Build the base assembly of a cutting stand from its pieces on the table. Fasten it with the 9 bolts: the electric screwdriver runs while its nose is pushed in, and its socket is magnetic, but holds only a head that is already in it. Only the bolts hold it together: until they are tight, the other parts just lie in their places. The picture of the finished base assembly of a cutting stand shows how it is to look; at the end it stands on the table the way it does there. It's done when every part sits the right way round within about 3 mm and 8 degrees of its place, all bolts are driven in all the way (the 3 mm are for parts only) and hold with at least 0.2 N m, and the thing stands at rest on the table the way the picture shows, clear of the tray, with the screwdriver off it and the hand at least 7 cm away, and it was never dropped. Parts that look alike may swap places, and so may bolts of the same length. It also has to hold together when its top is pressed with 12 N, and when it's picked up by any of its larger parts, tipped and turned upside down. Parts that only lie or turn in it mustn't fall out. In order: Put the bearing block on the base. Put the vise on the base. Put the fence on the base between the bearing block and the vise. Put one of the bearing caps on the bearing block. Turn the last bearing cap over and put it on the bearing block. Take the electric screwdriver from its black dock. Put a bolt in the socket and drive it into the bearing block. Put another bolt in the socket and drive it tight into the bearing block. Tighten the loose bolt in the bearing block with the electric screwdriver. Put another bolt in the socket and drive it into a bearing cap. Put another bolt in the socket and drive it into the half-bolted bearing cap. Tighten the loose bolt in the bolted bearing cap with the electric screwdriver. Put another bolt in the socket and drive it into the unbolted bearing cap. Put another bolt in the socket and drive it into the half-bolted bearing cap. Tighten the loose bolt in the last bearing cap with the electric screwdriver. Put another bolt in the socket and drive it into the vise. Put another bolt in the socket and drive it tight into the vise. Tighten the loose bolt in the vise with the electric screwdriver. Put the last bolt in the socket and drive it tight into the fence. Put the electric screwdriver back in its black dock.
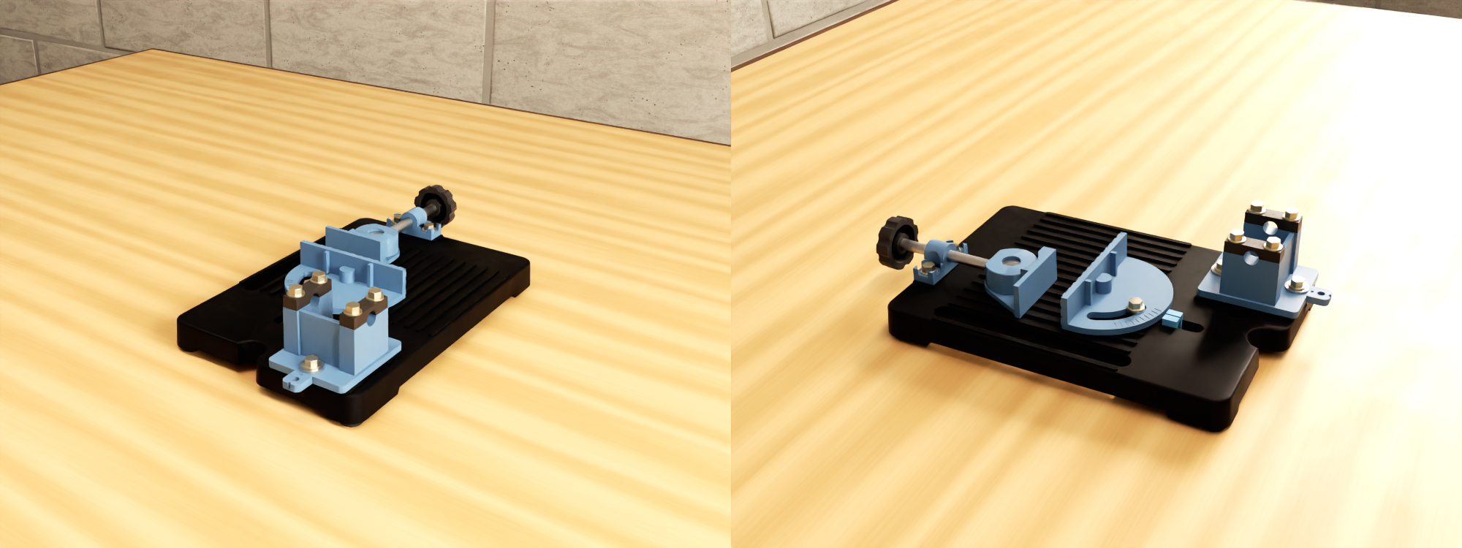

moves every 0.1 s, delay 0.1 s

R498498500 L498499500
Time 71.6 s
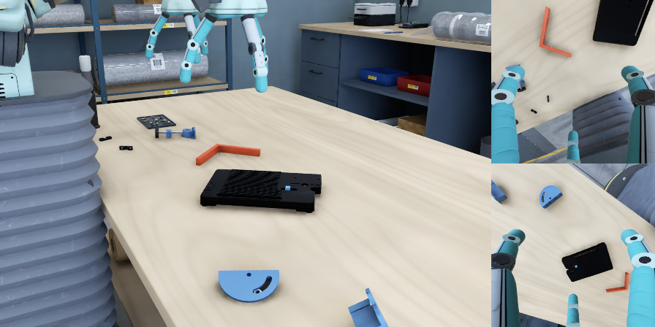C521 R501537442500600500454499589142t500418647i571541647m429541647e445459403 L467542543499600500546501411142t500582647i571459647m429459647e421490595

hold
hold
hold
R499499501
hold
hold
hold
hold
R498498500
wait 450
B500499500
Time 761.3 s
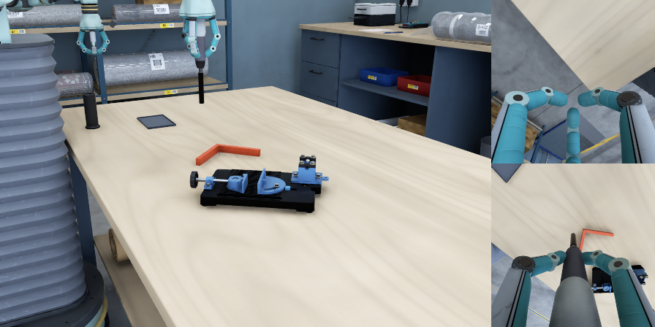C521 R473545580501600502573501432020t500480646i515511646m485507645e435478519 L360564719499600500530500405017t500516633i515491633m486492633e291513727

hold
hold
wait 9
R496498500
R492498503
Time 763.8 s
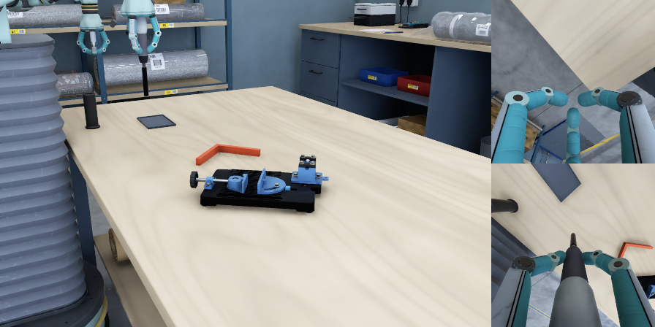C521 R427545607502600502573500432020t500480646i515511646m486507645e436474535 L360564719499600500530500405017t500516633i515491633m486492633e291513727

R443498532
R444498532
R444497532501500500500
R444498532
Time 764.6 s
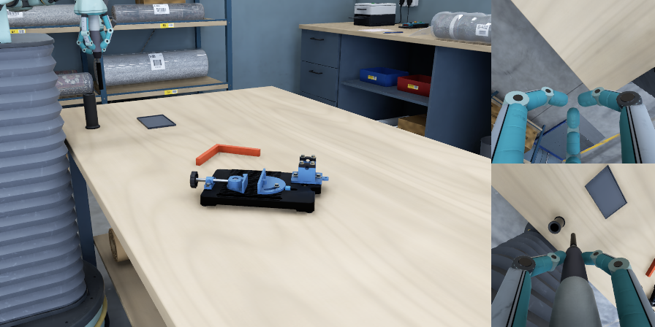C521 R386545631502600502573500432020t500480646i515511646m486507645e428471573 L360564719499600500530500405017t500516633i515491633m486492633e291513727

R473498514
R485498507
R494498502
hold
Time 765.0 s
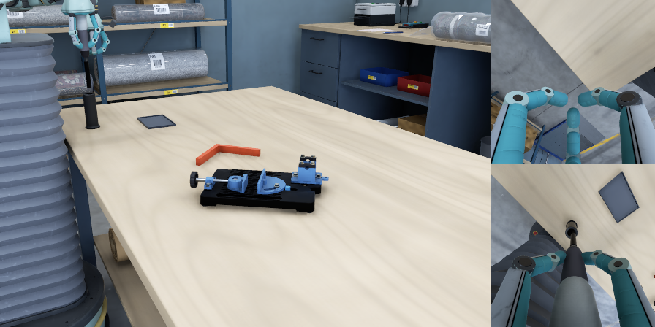C521 R377545637502600503573501432020t500480646i515511646m486507645e423471584 L360564719499600500530500405017t500516633i515491633m486492633e291513727

hold
hold
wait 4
Ri472478477
hold
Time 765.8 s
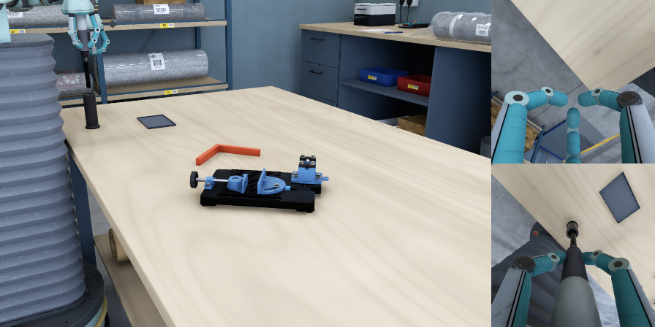C521 R377545637501600503573501432020t500480646i515511646m486507645e423471584 L360564719499600500530500405017t500516633i515491633m486492633e291513727

hold
hold
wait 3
R499500499
R498505499
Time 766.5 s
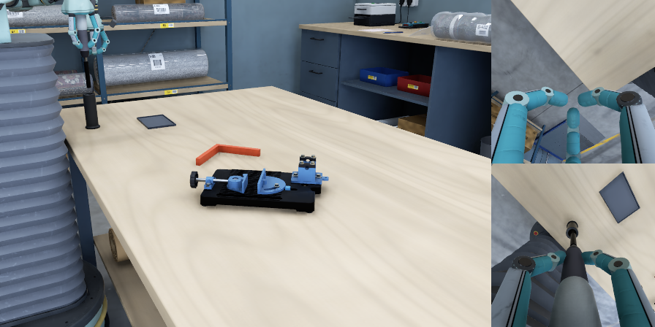C521 R377545637501600503573501432020t500480646i516511646m486507645e423471584 L360564719499600500530500405017t500516633i515491633m486492633e291513727

R497510499
R497514499
R497520498
R498529498
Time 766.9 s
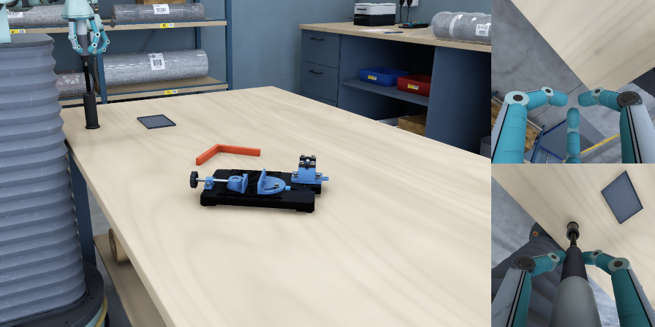C521 R376550637501600503573501432020t500480646i516511646m486507645e423473586 L360564719499600500530500405017t500516633i515491633m486492633e291513727

R498537498
R499543498
R499543498
R499537498
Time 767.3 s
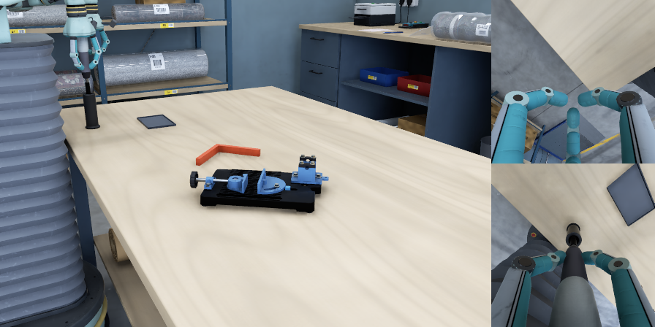C521 R376564637501600503573501432020t500480646i516511646m486507645e424482589 L360564719499600500530500405017t500516633i515491633m486492633e291513727

R499528499
R499519499
R500513498
R500508498
